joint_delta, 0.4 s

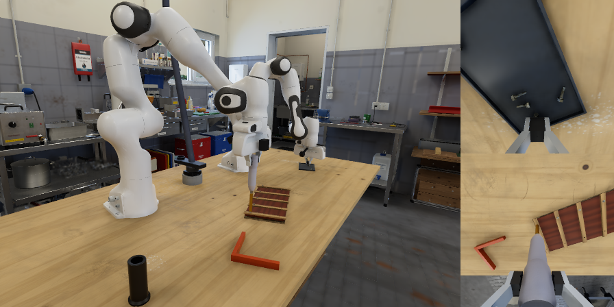R joints 8 -11 23 148 6 41 26, 435 -145 219, 1 0 -100, 0 100 0, 34. L joints -72 25 15 144 -29 13 54, 338 704 22, 0 0 -100, -99 12 0, 0. Camera 904 -931 464, -57 79 -23, 81 59 2

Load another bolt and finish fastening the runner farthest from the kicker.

R500499499500502501498490 L517499494508496493515501
